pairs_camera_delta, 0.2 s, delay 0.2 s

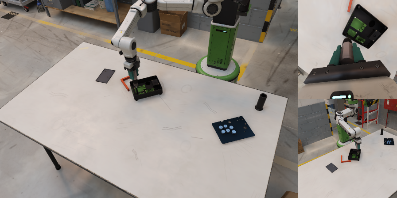R -90 -144 1424, 9 68 72, 57 -63 52, 33. Base. Camera 1897, -9 -68 -73

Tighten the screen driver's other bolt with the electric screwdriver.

position x=+0 y=+2 z=+2 rotation rx=+0.0 ry=-0.1 rz=+0.0 grip=-33 | base forward=+0 left=+0 turn_left=+0.0
